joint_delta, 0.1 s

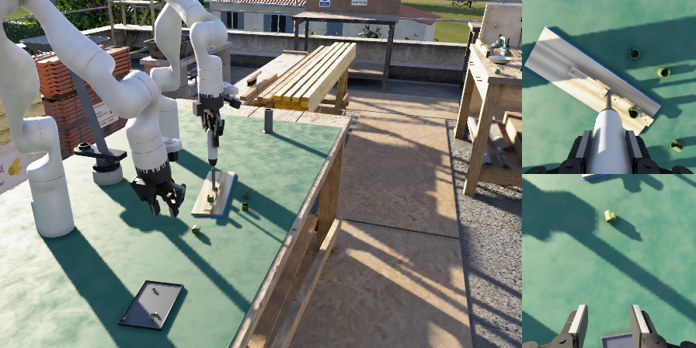R joints -50 31 -46 108 9 52 92, 440 -372 161, 0 26 -97, 100 0 0, 41. L joints 50 28 10 89 -5 63 -87, 407 -3 206, 0 0 -100, 74 -67 0, 32. Camera 958 -1223 702, -28 86 -42, 95 31 1

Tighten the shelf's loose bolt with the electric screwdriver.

L499500500496500506500468
